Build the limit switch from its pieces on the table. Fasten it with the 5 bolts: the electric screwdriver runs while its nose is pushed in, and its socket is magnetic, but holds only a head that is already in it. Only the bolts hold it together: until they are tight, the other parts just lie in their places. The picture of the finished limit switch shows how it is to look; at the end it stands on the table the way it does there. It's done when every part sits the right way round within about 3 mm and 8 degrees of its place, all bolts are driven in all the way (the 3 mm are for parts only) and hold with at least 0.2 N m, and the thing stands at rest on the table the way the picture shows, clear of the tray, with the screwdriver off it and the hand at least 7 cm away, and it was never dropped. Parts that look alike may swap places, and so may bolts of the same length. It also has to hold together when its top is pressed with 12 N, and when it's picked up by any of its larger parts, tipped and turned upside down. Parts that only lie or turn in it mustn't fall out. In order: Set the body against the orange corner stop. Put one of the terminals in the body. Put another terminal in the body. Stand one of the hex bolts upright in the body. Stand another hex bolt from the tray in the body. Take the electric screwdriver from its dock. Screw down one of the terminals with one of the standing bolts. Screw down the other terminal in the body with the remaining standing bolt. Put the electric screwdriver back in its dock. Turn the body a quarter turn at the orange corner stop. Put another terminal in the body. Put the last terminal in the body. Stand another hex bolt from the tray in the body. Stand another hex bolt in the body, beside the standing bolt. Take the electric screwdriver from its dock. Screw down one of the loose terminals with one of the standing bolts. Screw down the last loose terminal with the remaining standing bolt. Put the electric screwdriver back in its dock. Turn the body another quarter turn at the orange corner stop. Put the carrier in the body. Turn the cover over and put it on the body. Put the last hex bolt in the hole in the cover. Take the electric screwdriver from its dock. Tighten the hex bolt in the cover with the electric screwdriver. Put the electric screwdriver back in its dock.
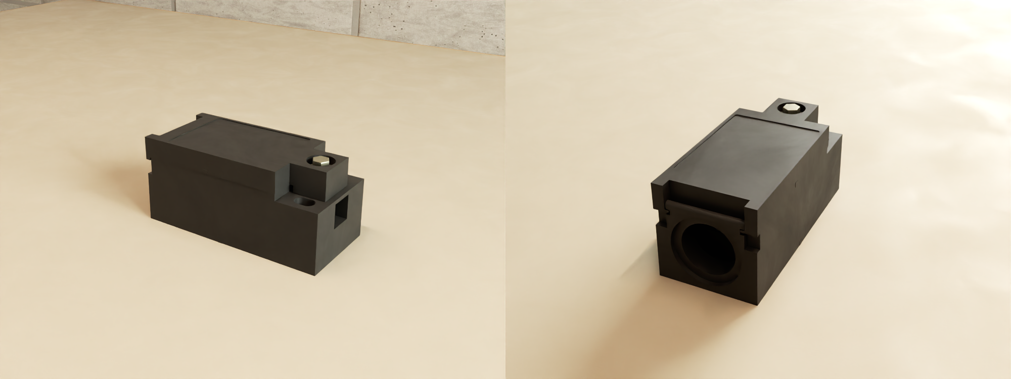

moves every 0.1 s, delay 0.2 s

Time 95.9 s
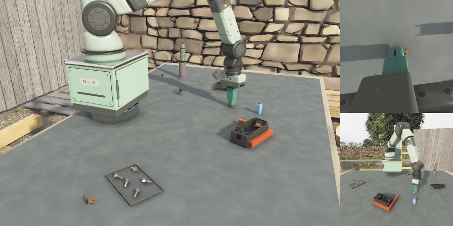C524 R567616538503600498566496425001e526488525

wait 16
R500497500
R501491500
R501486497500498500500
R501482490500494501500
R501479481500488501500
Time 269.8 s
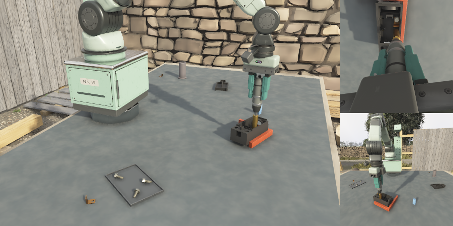C524 R570581464501600498584498445030e508471481

hold
hold
hold
hold
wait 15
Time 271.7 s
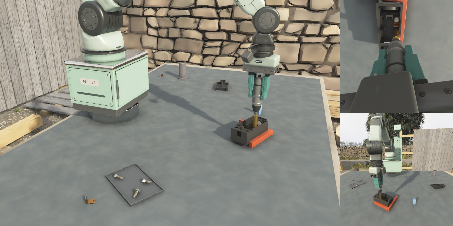C524 R570581464501600498584498445030e508471481

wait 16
R501499499
R502501498501500501500
R502503498
R502504498
R502503499
R502502498
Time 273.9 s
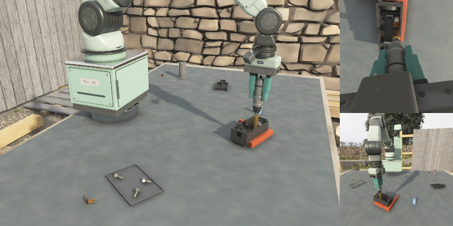C524 R570582464500600500584500445030e509473480

R502501498
R502501498
hold
R501500499
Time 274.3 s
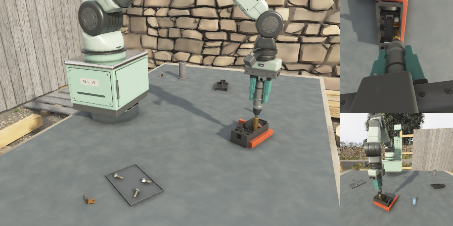C524 R571583463499600500584501445030e510474479

hold
hold
hold
hold
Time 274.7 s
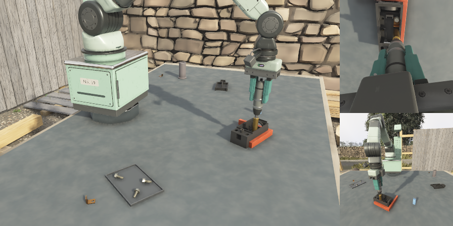C524 R571584463499600501584501445030e510474479

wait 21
R502500498
R504500496498500498500
R505500495
R505500495497500497500
hold
hold
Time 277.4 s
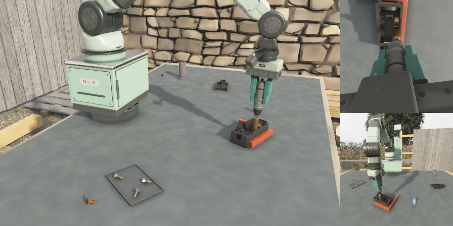C524 R571584463497600502584503445030e510475479

hold
hold
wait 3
R502500497
R502499498
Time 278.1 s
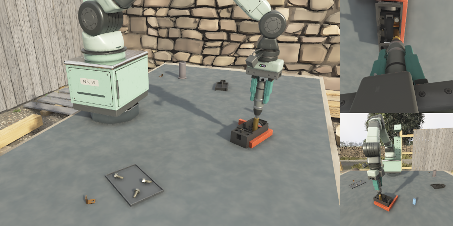C524 R571584463497600502584503445030e510476479

R502497498
R502495497
R502494497
R502493498
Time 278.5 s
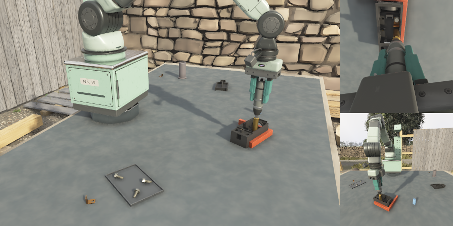C524 R571583463498600501584502445030e510475479

R500492501
R499492502
R499495502
hold
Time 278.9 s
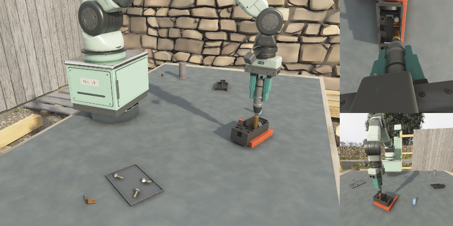C524 R571581464500600500584500445030e509473480

hold
hold
hold
hold
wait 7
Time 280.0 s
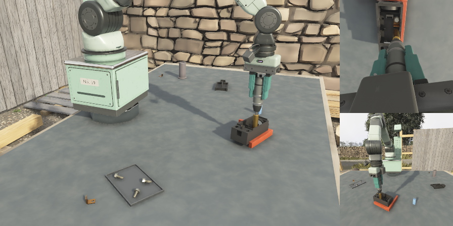C524 R570581464500600499584499445030e508472481

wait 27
R500500499
R500502499
R501504499
R501504499
R501504499
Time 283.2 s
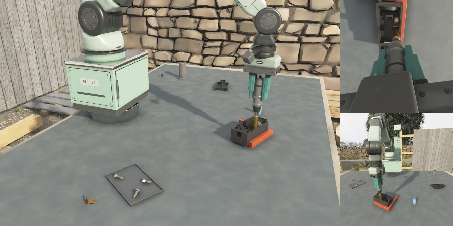C524 R570582464500600499584499445030e508472480

R502503498
R502501498
hold
hold
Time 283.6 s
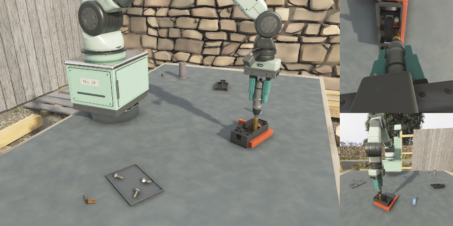C524 R570584464500600499584500445030e509474480

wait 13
R502500498
R502499497
R503499495
R505499494
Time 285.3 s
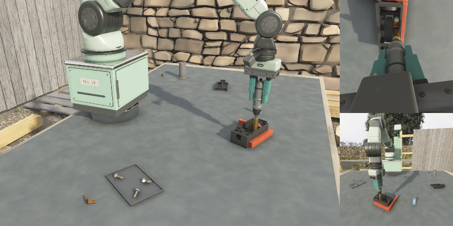C524 R571584464499600500584500445030e510474480

hold
R504500495
R504502495
R503505495
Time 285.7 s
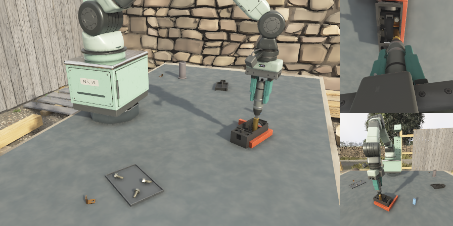C524 R571584463498600502584503445030e510475478

R503506495
hold
hold
hold
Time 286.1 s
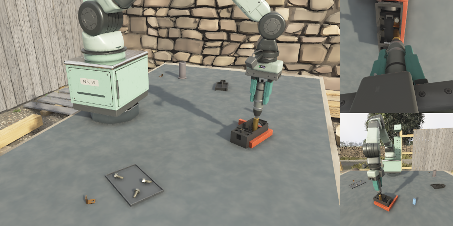C524 R571584463498600502584503446030e510476478

hold
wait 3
R503505496
R503506496
R502507497
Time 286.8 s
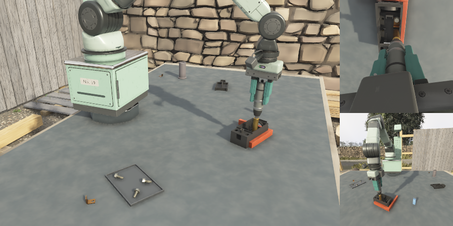C524 R571584463498600502584503445030e510476478

R500507499
R499508500
hold
hold
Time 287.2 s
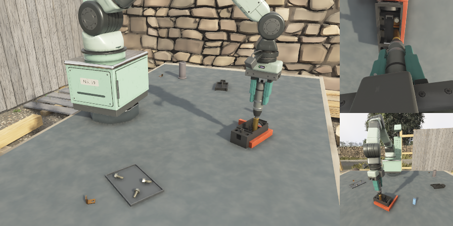C524 R571585463498600501584502445030e510476479

hold
R500509498
hold
hold
R501509499
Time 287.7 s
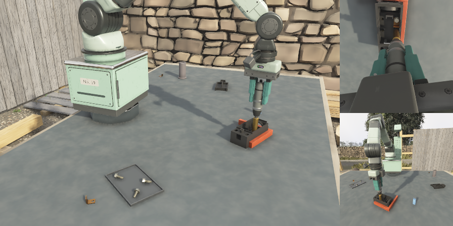C524 R571585463499600501584501445030e510475479

hold
hold
hold
hold
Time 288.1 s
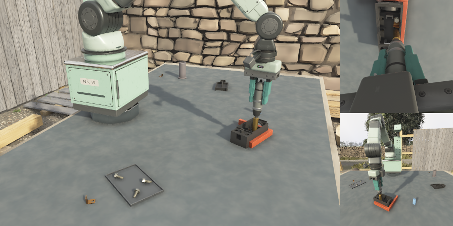C524 R571585463499600500584501445030e510475479

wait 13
R501509497
R503509495498500497500
R504509494
hold
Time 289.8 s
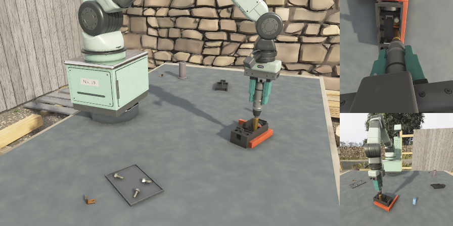C524 R571585463499600501584501445030e510475479

R502495496
R500465498
R499451499
R499468501
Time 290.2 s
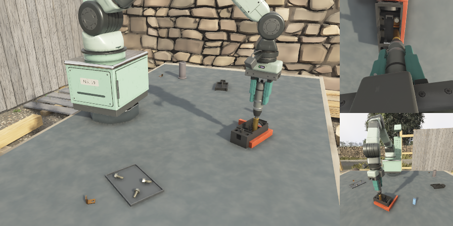C524 R571584463499600502584502445030e509475478

hold
hold
hold
hold
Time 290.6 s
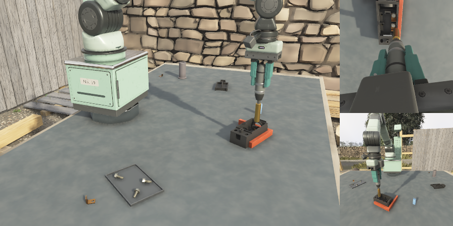C524 R570571463502600498584498445030e504467482

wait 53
R499499501
R498497506
R497495513
R494492526
R491491538
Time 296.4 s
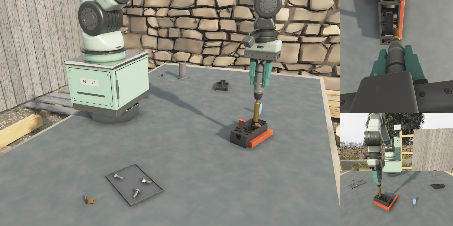C524 R570570465502600499584498445030e504466482

R488489545
R486489548
R486490550
R485492551
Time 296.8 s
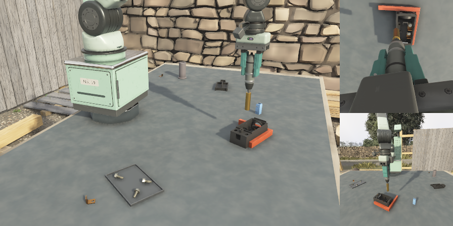C524 R566566481502600498584497445030e501459490

R485493552501499501500
R486493551
R486493552
R486493552
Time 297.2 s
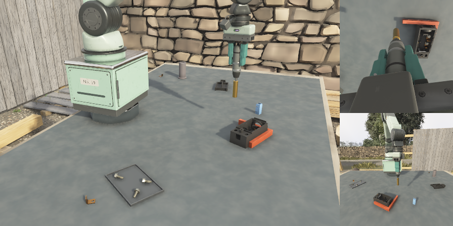C524 R559563503501600499584498446030e497453501

R486494551
R486494551
R486494551
R486494550500500501500
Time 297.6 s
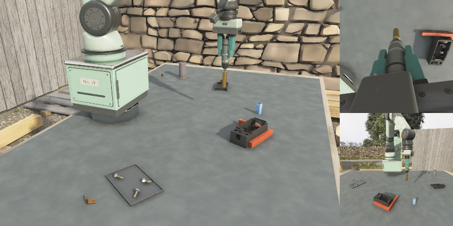C524 R553561526501600499584499446030e494449511

R486495550
R486495550
R486496551
R486496551
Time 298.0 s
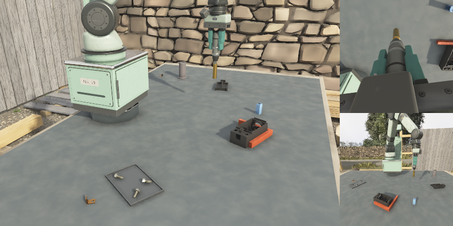C524 R548559548500600499584499446030e492447521

R486497553501500500500
R486497552
R485497552
R485497550
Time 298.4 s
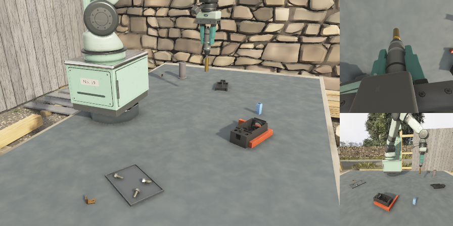C524 R542557570500600499584499446030e491448531

R486497550
R486498552501500501500
R487499551
R486500553
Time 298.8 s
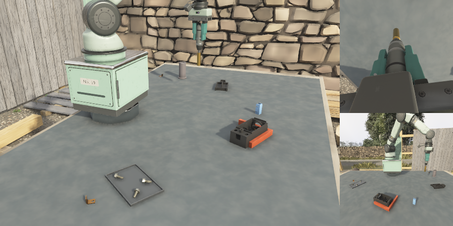C524 R536556592500600499584499446030e491451541

R486500552
R486499551
R486500551
R486501551
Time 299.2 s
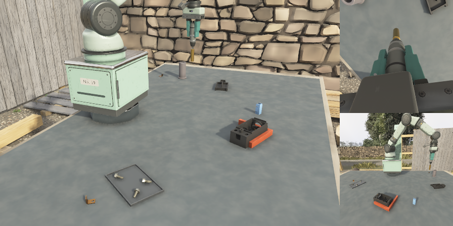C524 R530556614499600499584500446030e492457553

R485503551
R486505549
R488509542
R491512531
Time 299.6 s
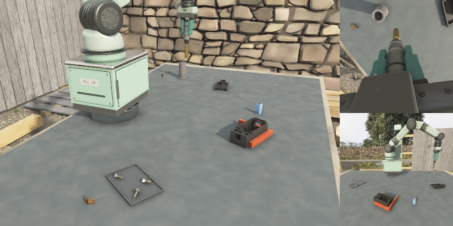C524 R524557637499600499584500446030e492466567

R495513517
R498513506
hold
R500502500500500501500
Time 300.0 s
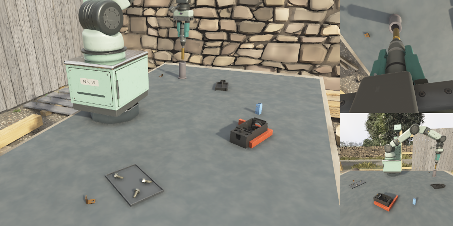C524 R520563648500600500584500446030e491475578

hold
hold
hold
hold
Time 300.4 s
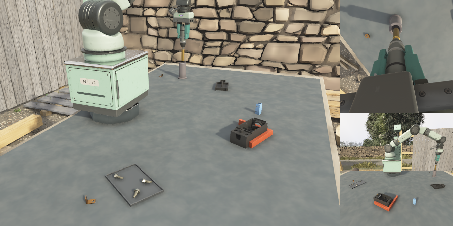C524 R520564648499600500584501446030e491477578

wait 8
R500499500500500499500
R498499500501501498500
R498502500
R499507500
R500515500
R500524500
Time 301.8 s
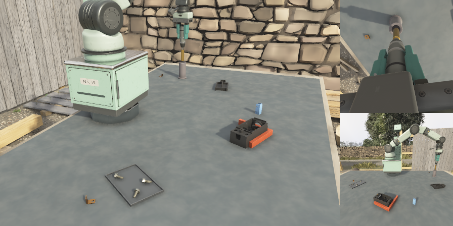C524 R520565648501600501584500445030e490476578

R500531501
R500533501
R500530501
R500527500
